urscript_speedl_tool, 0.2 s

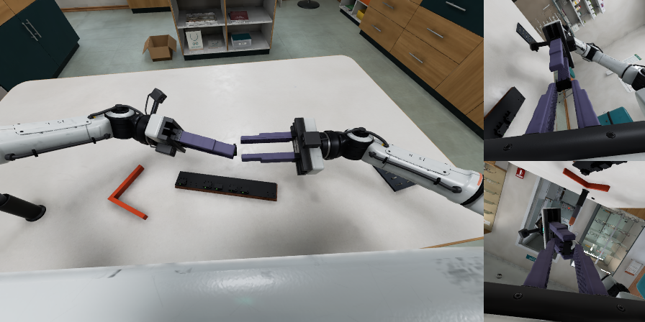R 10 339 262, -100 0 -5, 5 26 -96, 33. L -29 338 253, 97 13 -23, 2 -91 -42, 25. Base. Camera 523, 0 83 56, 100 0 0

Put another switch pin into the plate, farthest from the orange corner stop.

speedl(in_tool([-0.001, 0.007, 0.040, 0.00, 0.00, 0.00]), a=5) # right
rq_move(189) # right
speedl(in_tool([0.000, 0.000, 0.000, 0.00, 0.00, 0.00]), a=5) # left
rq_move(254) # left
set_base([0.000, 0.000, 0.00])
